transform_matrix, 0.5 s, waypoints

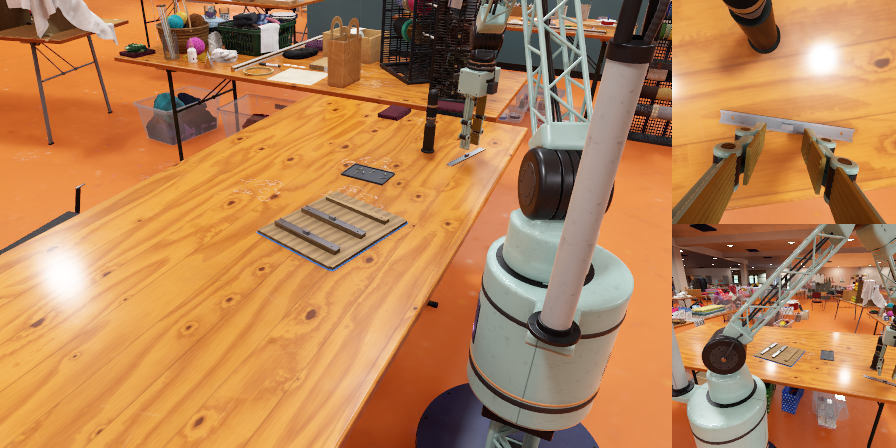R 370 -700 67, 0 1 -100, -30 -95 -1, 50. Base. Camera -5 1043 728, 39 -77 -50, -89 -46 1
matrix: 0.955 -0.297 0.004 0.370 -0.297 -0.955 0.012 -0.700 0.000 -0.012 -1.000 0.067; gripper: 0.050
base: 0.000 0.000 0.000

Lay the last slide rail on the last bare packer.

matrix: 0.955 -0.297 0.001 0.368 -0.297 -0.955 -0.011 -0.708 0.004 0.011 -1.000 0.064
